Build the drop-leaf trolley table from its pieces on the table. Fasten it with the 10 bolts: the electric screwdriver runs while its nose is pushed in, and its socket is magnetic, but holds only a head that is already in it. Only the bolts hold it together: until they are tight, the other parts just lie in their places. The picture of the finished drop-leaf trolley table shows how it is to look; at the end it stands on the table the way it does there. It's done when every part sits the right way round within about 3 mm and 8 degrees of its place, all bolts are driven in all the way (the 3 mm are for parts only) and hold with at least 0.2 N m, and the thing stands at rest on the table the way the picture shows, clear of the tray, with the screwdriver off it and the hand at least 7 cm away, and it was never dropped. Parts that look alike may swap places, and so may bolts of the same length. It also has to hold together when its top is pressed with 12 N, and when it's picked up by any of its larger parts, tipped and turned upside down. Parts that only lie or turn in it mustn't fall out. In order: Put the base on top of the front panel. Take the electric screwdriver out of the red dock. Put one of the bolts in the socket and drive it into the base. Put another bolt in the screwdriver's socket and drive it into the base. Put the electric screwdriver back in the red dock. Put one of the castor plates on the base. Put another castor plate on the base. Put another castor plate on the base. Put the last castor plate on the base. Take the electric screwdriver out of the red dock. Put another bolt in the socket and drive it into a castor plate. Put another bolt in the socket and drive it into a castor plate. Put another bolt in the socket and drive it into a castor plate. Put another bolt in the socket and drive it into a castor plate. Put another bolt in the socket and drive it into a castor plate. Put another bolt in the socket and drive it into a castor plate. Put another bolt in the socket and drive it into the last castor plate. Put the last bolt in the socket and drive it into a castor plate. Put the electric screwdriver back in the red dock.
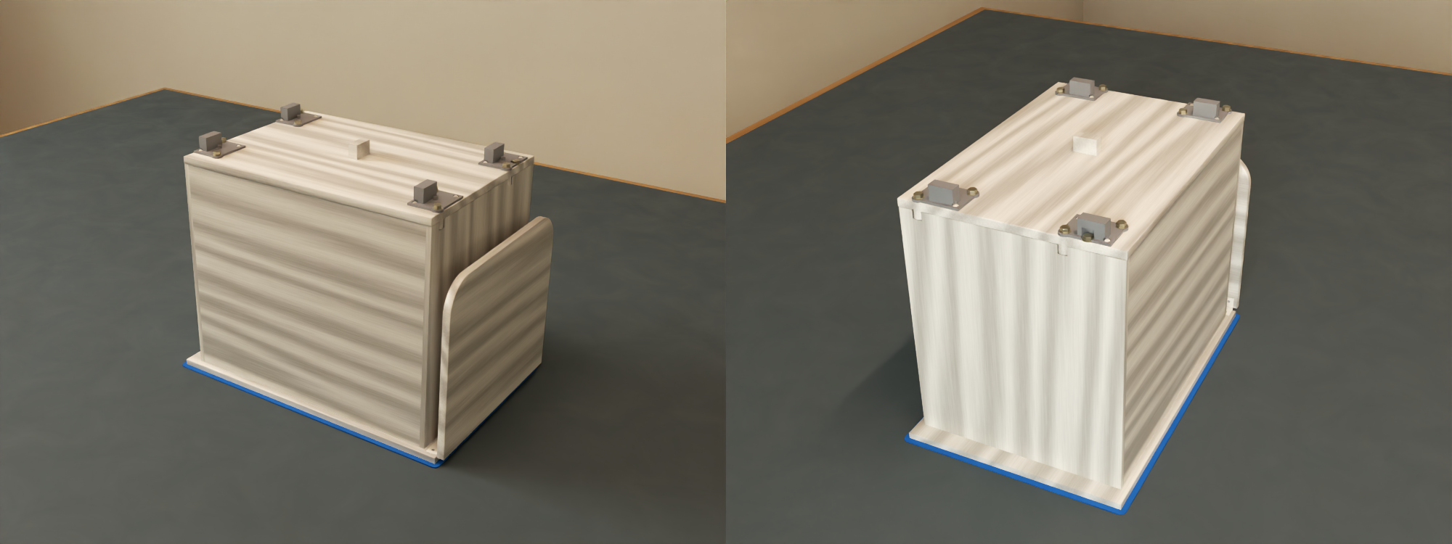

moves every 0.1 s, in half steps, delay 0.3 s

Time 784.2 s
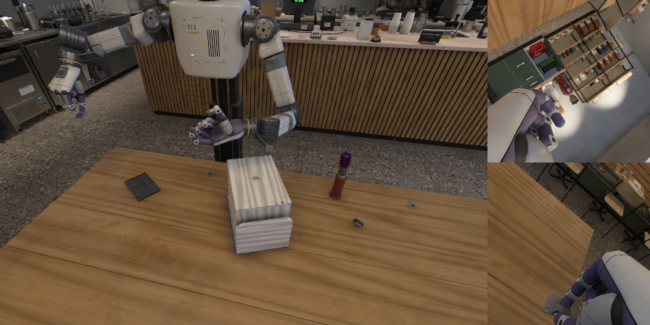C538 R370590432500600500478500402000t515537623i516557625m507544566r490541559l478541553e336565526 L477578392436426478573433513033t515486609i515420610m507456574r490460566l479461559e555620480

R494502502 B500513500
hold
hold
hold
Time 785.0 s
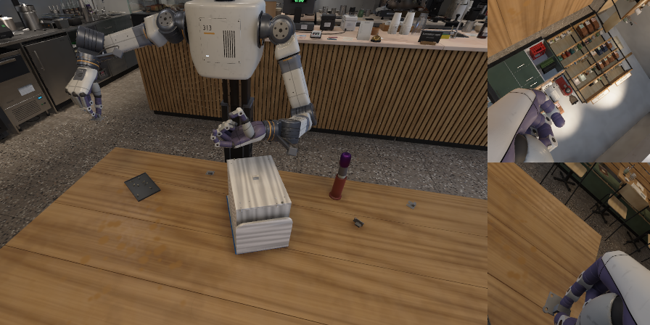C538 R380591429500600500478500402000t515537623i516557625m507544566r490541559l478541553e346565524 L487578390436426478573433513033t515486609i515420610m507456574r490460566l479461559e566620478

hold
hold
hold
hold
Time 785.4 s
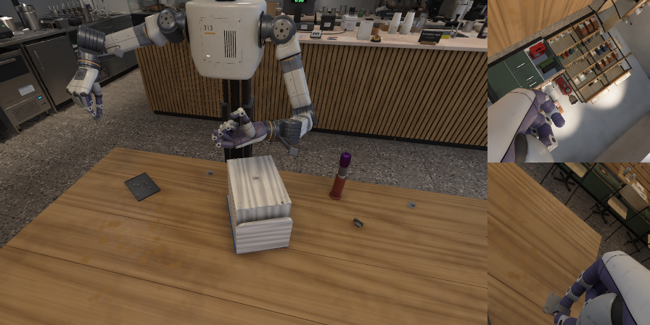C538 R381591429500600500478500402000t515537623i516557625m507544566r490541559l478541553e347565523 L487578390436426478573433513033t515486609i515420610m507456574r490460566l479461559e566620478

hold
R502500499 L502500499
R516500497 L512498497
R535502496500498500500 L524496494
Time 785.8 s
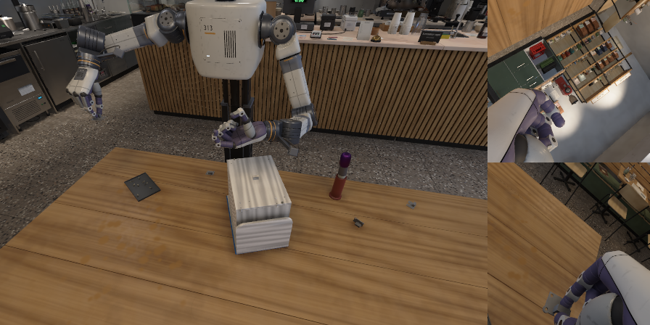C538 R381590429500600500478500402000t515537623i516557625m507544566r490541559l478541553e347565523 L487578390436426478573433513033t515486609i515420610m507456574r490460566l479461559e566620478

R560502492500496500500 L535496491
R580500488500496500500 L545494489
R597498487500494500500 L554492488
R607500485500494500500 L560492487
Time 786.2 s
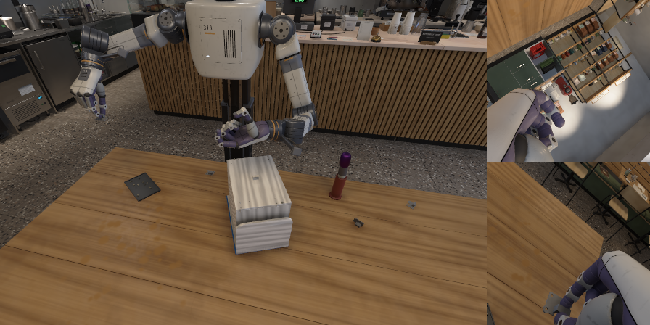C538 R387591428500600500479500402000t515537623i516557625m507544566r490541559l478541553e348568519 L491577389436426478573433513033t515486609i515420610m507456574r490460566l479461559e568620478

R611504485500494500500 L565490485
R613506484500494500500 L569490484
R614504486501492502500 L569488484
R611504485501492502500t500503499 L567490484
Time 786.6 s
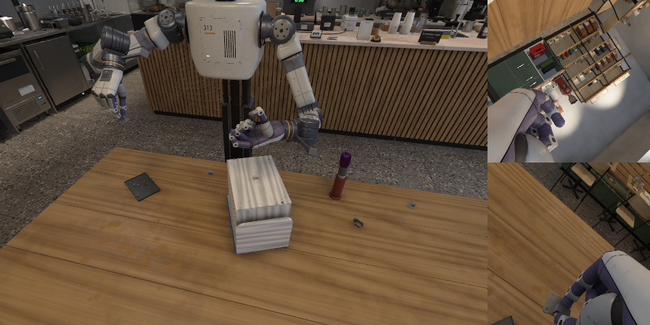C538 R407591425500600499483499401000t515537623i516557625m507544566r490541559l478541553e355577502 L503575386436426478573433513033t515486609i515420610m507456574r490460566l479461559e573617477

R611506485500492500500 L562490487
R609510486502494499500 L555492487
R612510487502492499500e572506424 L547492489
R612510487500492500500e563484428 L541492489
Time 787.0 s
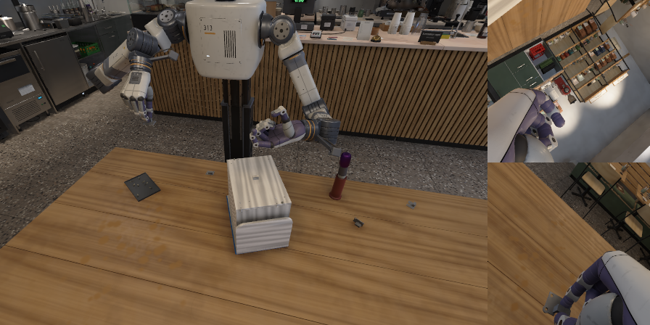C538 R430592422500600500488500401000t515537623i516557625m507544566r490541559l478541553e368583483 L516573383436426478573433513033t515486609i515420610m507456574r490460566l479461559e578614477

R612512487497490499500 L532494493
R611516485499490498500e576498439 L524496496
R611518485500490500500 L513498499
R608520484500490500500
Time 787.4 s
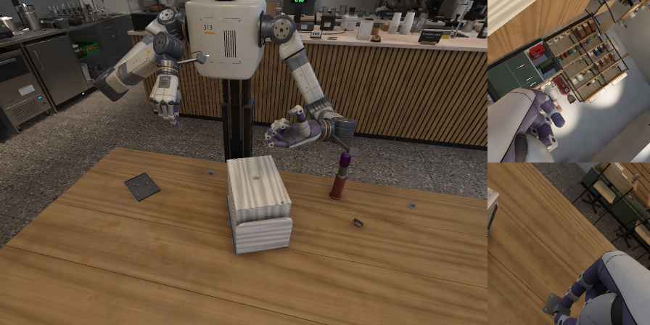C538 R452594420500600500494500400000t515537623i516557625m507544566r490541559l478541553e382582469 L525572381436426478573433513033t515486609i515420610m507456574r490460566l479461559e581612475

R607528487499488498500e572490460
R606536488499486498500e554464459
R595546488500484500500e548466464
R582556489500484500500
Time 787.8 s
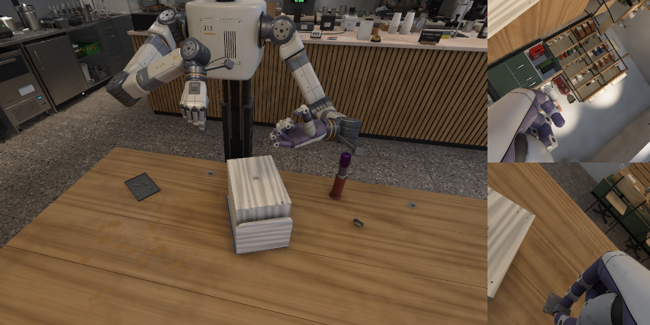C538 R474599417500600500501500400000t515537623i516557625m507544566r490541559l478541553e399583459 L526572381436426478573433513033t515486609i515420610m507456574r490460566l479461559e582612475

R557562491499484498500
R534562494499484498500
R513558499e497520512
R501550502
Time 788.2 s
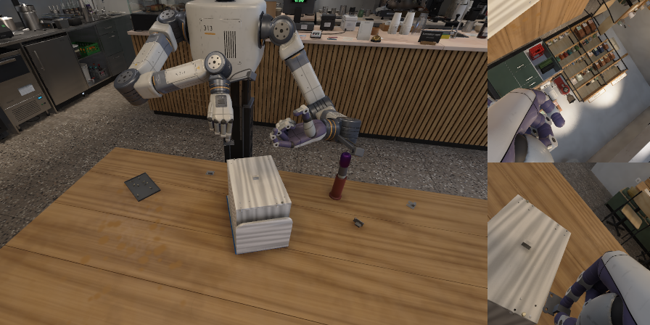C538 R491609414499600500512500401000t515537623i516557625m507544566r490541559l478541553e408580454 L526572381436426478573433513033t515486609i515420610m507456574r490460566l479461559e582612475

R498544501
R498536501
R500522500
hold
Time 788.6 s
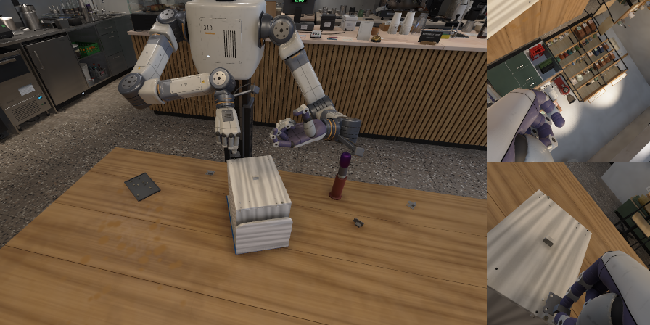C538 R493619414500600500516500401000t515537623i516557625m507544566r490541559l478541553e408584456 L526572381436426478573433513033t515486609i515420610m507456574r490460566l479461559e582612475

hold
hold
hold
hold
hold
